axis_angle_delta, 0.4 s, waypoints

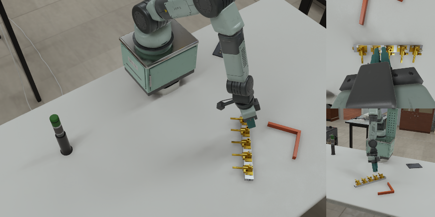R 464 101 105, 23 24 -94, 88 -47 9, 8. Camera 962 -649 1276, -50 35 -79, 57 82 0

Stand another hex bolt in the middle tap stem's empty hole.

position: 2.1 -3.5 -2.2; rotation: 0.50 0.18 -0.85 12.1; gripper: 0.0
